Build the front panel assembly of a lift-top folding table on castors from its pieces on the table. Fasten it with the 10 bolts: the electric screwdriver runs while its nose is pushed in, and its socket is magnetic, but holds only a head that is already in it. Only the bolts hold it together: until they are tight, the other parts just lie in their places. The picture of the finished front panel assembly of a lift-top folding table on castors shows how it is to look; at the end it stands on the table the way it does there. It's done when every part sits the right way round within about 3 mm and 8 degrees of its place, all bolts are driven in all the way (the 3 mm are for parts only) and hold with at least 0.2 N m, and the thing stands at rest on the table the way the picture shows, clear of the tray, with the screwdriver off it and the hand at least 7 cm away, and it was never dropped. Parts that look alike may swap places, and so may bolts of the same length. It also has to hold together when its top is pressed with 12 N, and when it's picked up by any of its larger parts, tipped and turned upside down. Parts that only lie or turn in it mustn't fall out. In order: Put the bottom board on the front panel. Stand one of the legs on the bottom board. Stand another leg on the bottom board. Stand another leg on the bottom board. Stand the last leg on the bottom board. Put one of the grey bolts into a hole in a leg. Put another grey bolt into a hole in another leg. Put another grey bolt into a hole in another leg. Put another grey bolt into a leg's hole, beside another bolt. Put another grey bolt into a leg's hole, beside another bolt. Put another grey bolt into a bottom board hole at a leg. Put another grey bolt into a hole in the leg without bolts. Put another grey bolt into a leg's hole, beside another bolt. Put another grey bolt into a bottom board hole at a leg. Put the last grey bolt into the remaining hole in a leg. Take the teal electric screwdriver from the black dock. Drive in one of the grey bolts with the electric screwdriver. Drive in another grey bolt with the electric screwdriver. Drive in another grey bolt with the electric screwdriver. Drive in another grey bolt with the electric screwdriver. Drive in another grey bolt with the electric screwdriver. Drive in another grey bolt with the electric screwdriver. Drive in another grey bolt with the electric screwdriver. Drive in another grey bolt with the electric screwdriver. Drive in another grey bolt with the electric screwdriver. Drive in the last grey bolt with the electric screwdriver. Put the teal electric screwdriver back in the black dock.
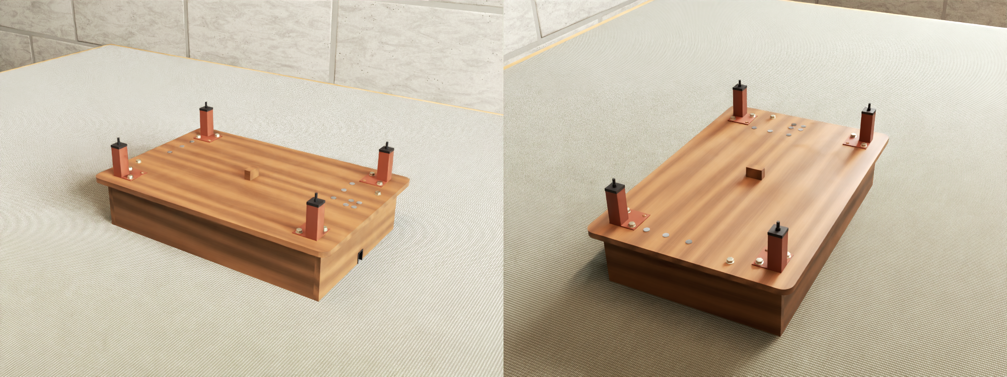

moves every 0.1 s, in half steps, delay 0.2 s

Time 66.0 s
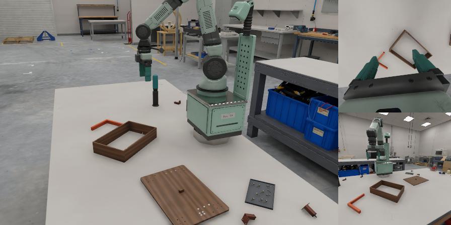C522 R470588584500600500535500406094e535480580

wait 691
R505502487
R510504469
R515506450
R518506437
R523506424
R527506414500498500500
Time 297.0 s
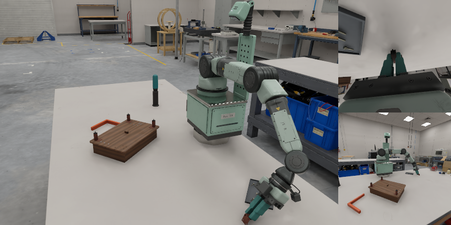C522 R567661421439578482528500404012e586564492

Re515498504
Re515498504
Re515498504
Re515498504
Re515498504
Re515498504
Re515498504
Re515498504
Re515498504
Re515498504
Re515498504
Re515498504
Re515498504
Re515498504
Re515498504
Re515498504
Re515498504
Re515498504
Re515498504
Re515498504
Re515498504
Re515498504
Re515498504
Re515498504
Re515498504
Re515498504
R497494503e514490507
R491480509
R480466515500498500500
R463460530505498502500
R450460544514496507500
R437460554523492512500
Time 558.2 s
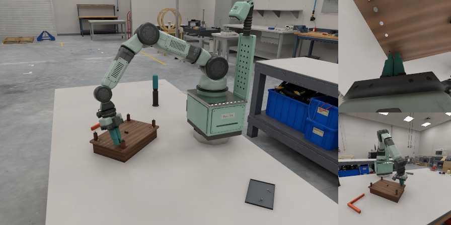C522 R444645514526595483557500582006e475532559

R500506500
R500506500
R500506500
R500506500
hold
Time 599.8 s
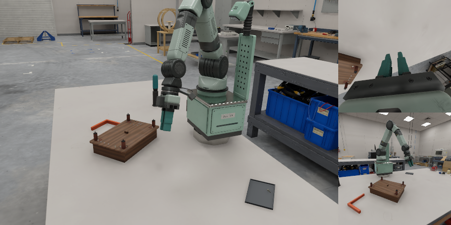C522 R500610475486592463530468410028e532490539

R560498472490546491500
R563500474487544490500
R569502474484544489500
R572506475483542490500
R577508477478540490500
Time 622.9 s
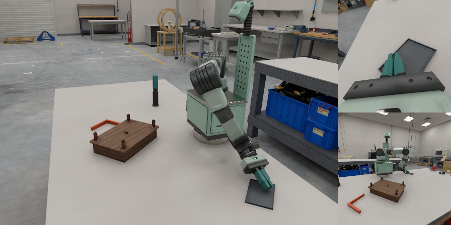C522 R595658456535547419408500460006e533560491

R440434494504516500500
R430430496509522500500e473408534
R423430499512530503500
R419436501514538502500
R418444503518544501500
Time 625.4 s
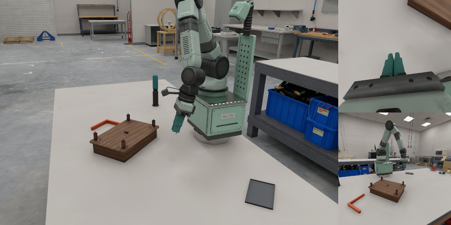C522 R504620500475597493490504599006e517493547

R457512580498544477500
R459514581497544477500
R461514585496544476500
R461516585494540476500
R460516588491536475500
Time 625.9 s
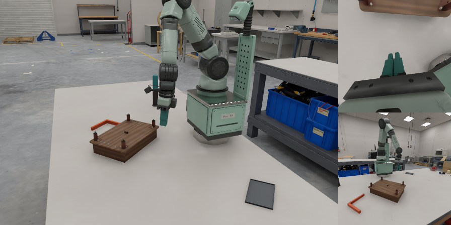C522 R492624522496600498532503595006e504495566

R464518588490532478500
R463520590488528479500
R466520592490522483500
R469520588492516486500
R470522585493510488500
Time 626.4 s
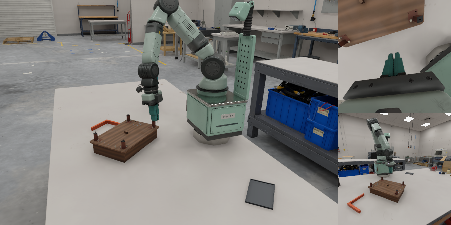C522 R482628547516598487559501580006e494504597

R474526579494504492500
R479528571498502495500
R484528557498500496500
R489530540
R495532524499500498500
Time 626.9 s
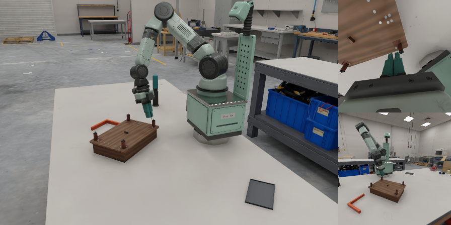C522 R476634566523595481565500576006e494513615

R500530509
R503528503
R505524498
R505518496
R501510497
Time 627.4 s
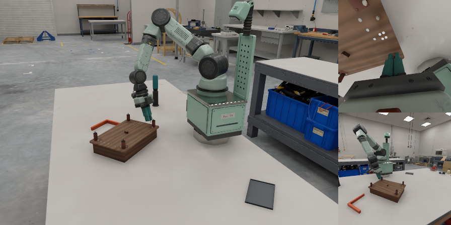C522 R475643572524595480565500576006e490520619

hold
hold
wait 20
R502502499
R504504498
R504506498
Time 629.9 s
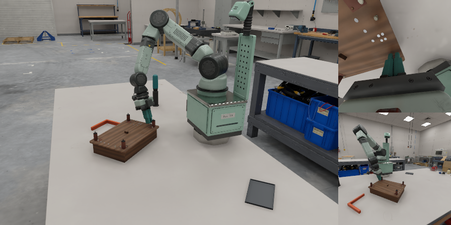C522 R475645572524595480565500576006e489521618

hold
R500504500
R500506500
R500506500
R500500500
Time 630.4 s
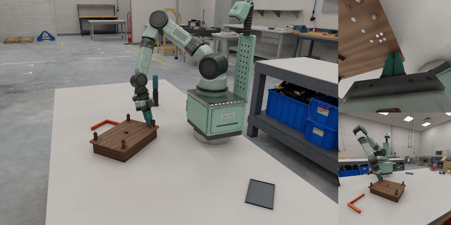C522 R476646571524595480565500576006e488522618

hold
hold
hold
hold
hold
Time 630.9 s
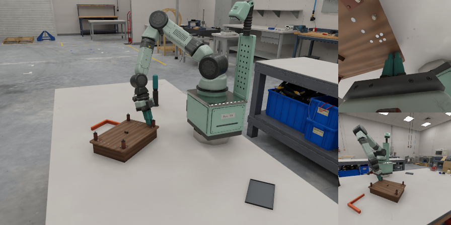C522 R476646571524595480565500576006e488522618

hold
hold
hold
hold
hold
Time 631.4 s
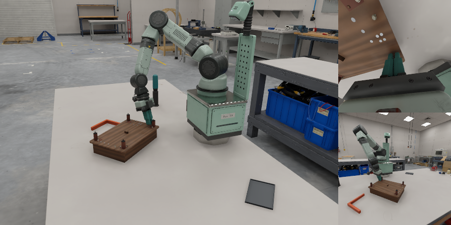C522 R476646571524595480565500576006e488522618

hold
hold
hold
hold
hold
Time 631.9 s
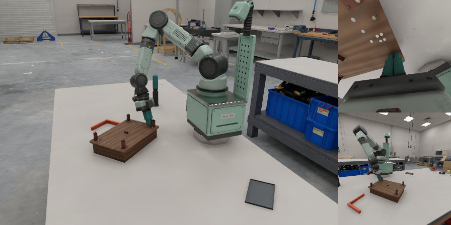C522 R476646571524595480565500576006e488522618

hold
hold
hold
hold
hold
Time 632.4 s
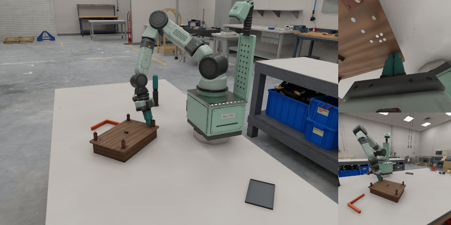C522 R476646571524595480565500576006e488522618

hold
hold
hold
R500498500
R500496500
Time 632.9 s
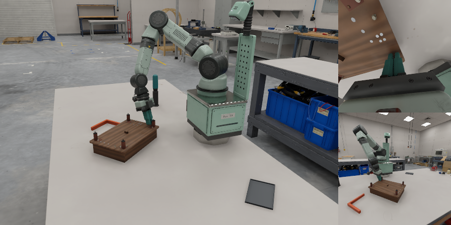C522 R476646571524595480565500576006e488522618

hold
R497500499
hold
R500502500
R500504500
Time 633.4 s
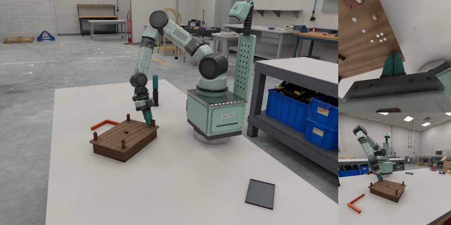C522 R475646571524595480565500576006e488521618

R500506500
R500506500
R500506500
hold
hold
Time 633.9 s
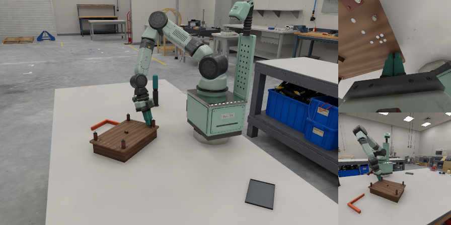C522 R476647571524595480565500576006e487522618

hold
hold
hold
R500500500500500500514
R500500500500500500504
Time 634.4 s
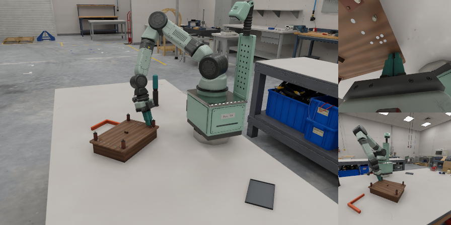C522 R476648571524595480565500576006e487522618

hold
hold
hold
hold
hold
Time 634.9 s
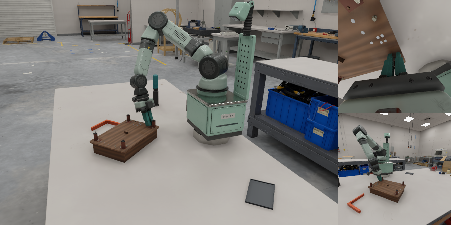C522 R475648571524595480565500576010e487522618

hold
hold
hold
hold
hold
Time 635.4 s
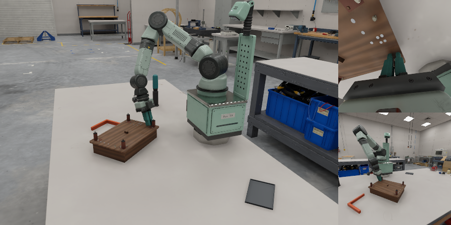C522 R476648571524595480565500576010e487522618

hold
hold
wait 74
R499488503
R494468507
R488452518502498504500
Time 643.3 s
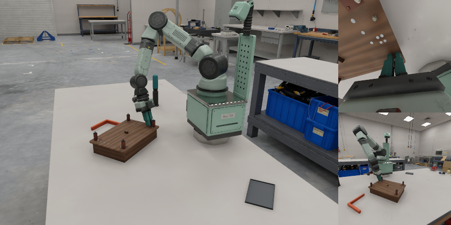C522 R475647572524595480565500576010e488522618

R486442532503496507500
R483434547505492517500
R480430559506488528500
R481436565509486535500
R483448566511482541500
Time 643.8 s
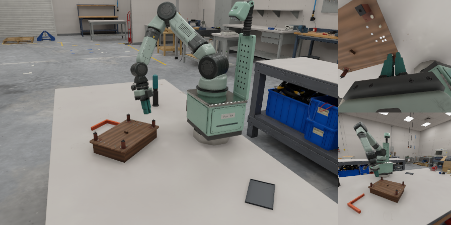C522 R471630582512598484560505580010e503507620

R482456569512478543500
R483462566511478541540
R484462568513474540540
R484466568515472539540
R484470573516470537530
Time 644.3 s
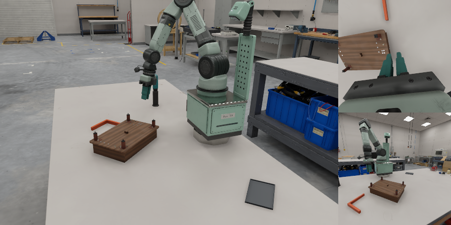C522 R467618600476597494538515591028e523492615

R488472573516466532500
R490474577517464528500
R491476578519462524500
R494478581520460522500
R496482580521458517500
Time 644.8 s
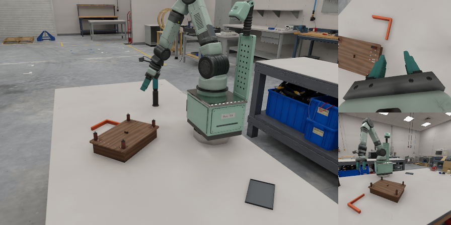C522 R463611620451587496503506600050e530488611

R500486579519458509500
R502492578521456502500
R507496580522456495500
R511500578521458488500
R514502577521460482500
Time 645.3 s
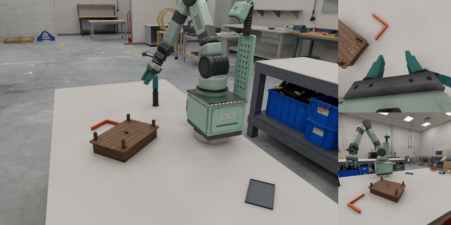C522 R464607642448585491462487592058e532491619

R516502576520462476500
R519504577519466470500
R521504578519470463500
R526502585518476461500
R530500594516484462500
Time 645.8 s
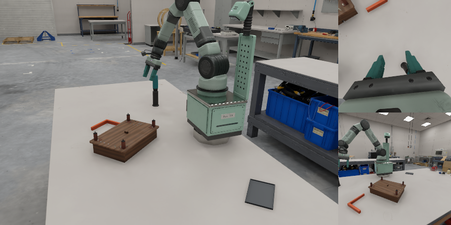C522 R468608661469595491433485572058e523494620

R530498594512492468500
R528496588507496477500
R523508573502500486500
R518526555
R508540534
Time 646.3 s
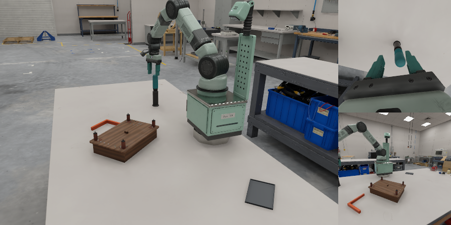C522 R476608687499600500423500564058e510506627

R501548513
R499552503
R499550498500500500490
R500540500
R500534500502500499488e498516514
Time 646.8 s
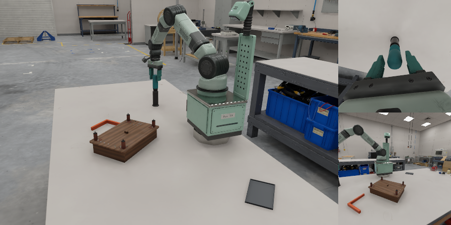C522 R478619692500600500423500564058e508512633

R500524500
R500516500500500500460
R500510500500500500460
R500504500500500500464
hold
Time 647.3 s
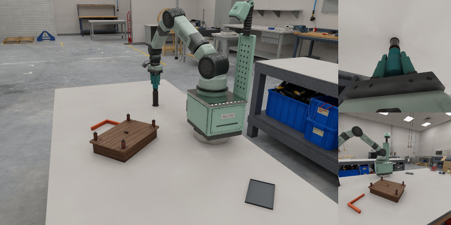C522 R478626692500600500423500564036e507516635

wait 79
R502502499
R502494499
R500480500
R500460500
R500440500
R500430500
R501420502
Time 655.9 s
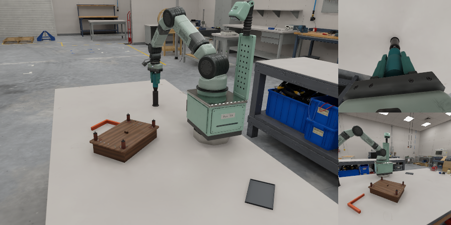C522 R478621692500600500423500564036e508513633

R501418502
R498414496
R496416482
R494436461500498500500
R487466436500492500500
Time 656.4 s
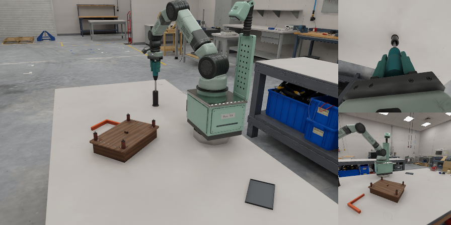C522 R478599691500600500423500564036e513503625

R482490414500486500500
R482502410500478500500
R480502406498470501500
R481502408498466501500
R479500409500464500500
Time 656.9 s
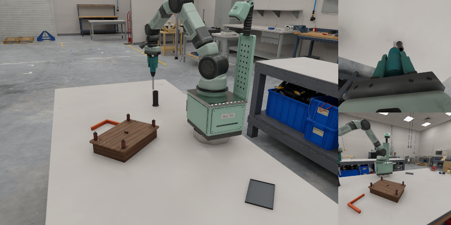C522 R474594671500600500415500553036e516494612

R479498409499462498500
R480498410499462498500
R481498408500462500500
R481498408500460500500
R481498408498462501500e515488474
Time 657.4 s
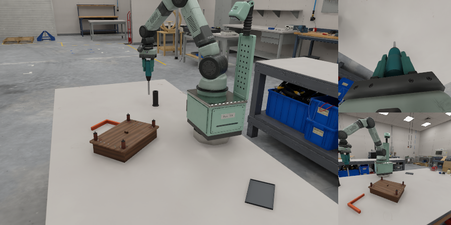C522 R468594645500600500402500520036e520488601

R480500410498462501500
R480500410500462500500
R481500408500462500500
R481500408500462500500
R481500408500462500500
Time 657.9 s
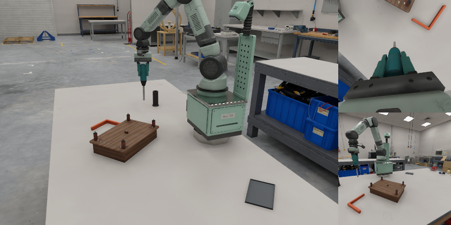C522 R463594623500600500401500487036e522486595

R483502411499466498500
R482504414498472501500
R484506424498480501500
R486508434500486500500
R487510445500490500500
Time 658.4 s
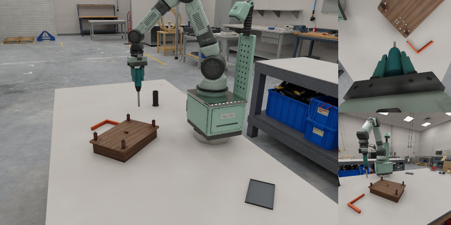C522 R458596596500600500411500454036e520486587

R489514461
R495518478
R500518489
R500516496
R499512498
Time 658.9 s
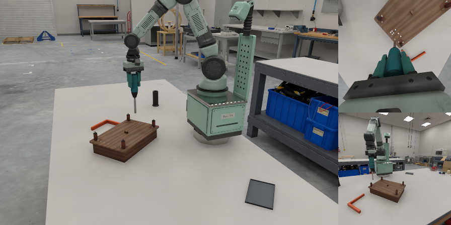C522 R455600585500600500414500448036e516487584

hold
R500500500
R500498500500498500500
hold
hold
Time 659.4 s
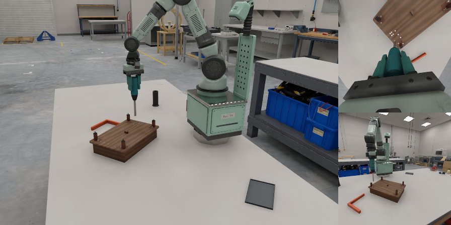C522 R455603584500600500414500448036e515488584

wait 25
R500500500
R500504500
R500508500
R500508500
R499508498
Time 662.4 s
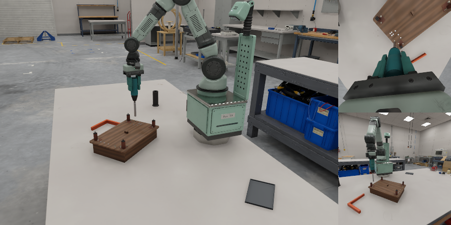C522 R455604584500600500415500448036e514488584

R499510498
R500510500
R501510502
R500508500
R500508500
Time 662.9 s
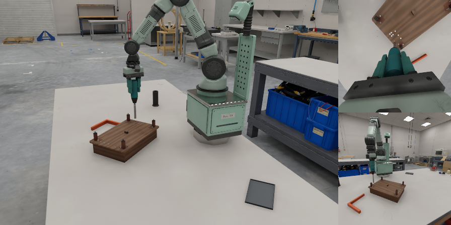C522 R455607584500600500415500448036e512490584

R500508500
R500506500
R500506500
R500506500
R498506501
